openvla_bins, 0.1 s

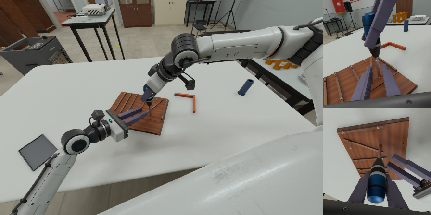R -68 -53 478, -48 33 81, -49 67 -56, 37. L -91 22 505, 64 -31 70, 73 53 -44, 26. Base. Head -20 50. Camera 492, 0 -64 -77

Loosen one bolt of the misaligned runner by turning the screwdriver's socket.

128 128 128 128 128 128 55 128 128 128 128 128 128 51 128 128 128 128 128
